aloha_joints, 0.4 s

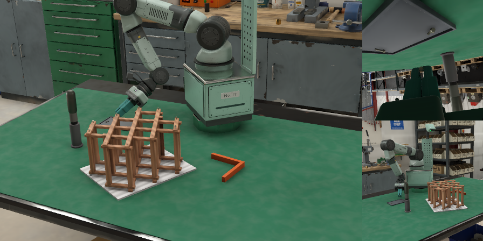R joints 34 66 2 141 145 78 -21, 381 -122 67, 82 14 -55, -17 98 -1, 6. Camera 739 1894 896, -27 -88 -40, -95 31 -3
[0.596, 1.155, 0.035, 2.468, 2.538, 1.356, -0.363, 0.06]

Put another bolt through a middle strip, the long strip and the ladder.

[0.581, 0.903, -0.042, 2.466, 2.195, 1.062, -0.241, 0.00]
